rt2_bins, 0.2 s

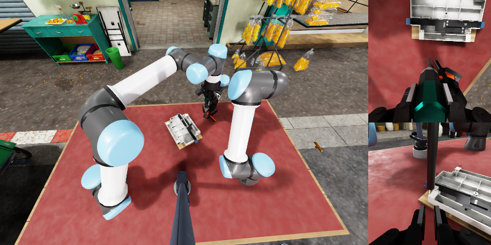R 463 -211 105, -81 47 -35, 50 86 0, 12. L 427 -182 318, 0 -2 -100, 88 47 -1, 33. Camera -89 -5 852, 56 -4 -83, -6 -100 0

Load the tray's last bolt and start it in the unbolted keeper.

0 131 126 128 128 128 128 219 123 130 131 128 128 128 255
